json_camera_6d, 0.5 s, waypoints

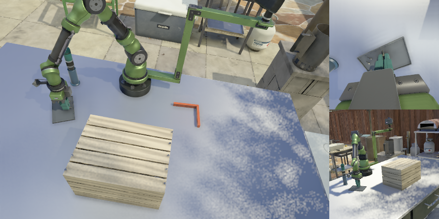R -460 -16 995, -8 63 77, 7 78 -63, 6. Camera 840, 12 -62 -77
{"arm": {"position": [-0.460, -0.016, 0.995], "rotation": [0.995, -0.005, 0.102, 0.068, 0.776, -0.627], "gripper": 0.006}}

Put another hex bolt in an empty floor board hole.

{"arm": {"position": [-0.439, -0.021, 0.927], "rotation": [0.873, 0.264, -0.410, -0.478, 0.634, -0.609], "gripper": 0.000}}
